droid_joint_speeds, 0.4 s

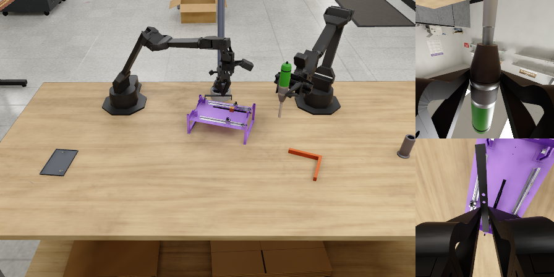R joints 70 33 49 -10 95 -23, 273 5 188, 18 -2 -98, -98 -3 -18, 10. L joints 37 -15 143 0 -43 0, 392 216 267, 79 -60 9, 61 80 0, 36. Camera 1519 -42 956, -78 -1 -63, -1 100 -1

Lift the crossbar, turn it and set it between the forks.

[0.01, 0.11, -0.37, 0.17, 0.14, -1.29, 1.00, 0.00, 0.00, 0.00, 0.00, 0.00, 0.00, 0.61]
